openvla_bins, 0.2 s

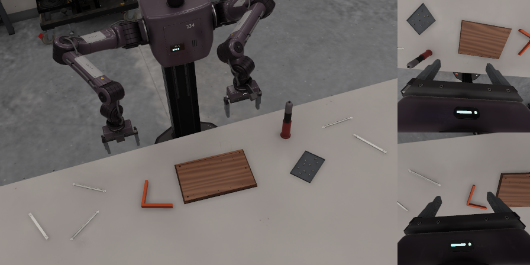R -307 56 1771, 8 66 75, 95 -27 14, 110. L 168 -87 1673, 7 66 75, -96 26 -14, 110. Base. Camera 2324, -7 -66 -75

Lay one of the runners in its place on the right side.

126 130 129 128 126 125 162 128 128 128 128 128 128 255 128 128 128
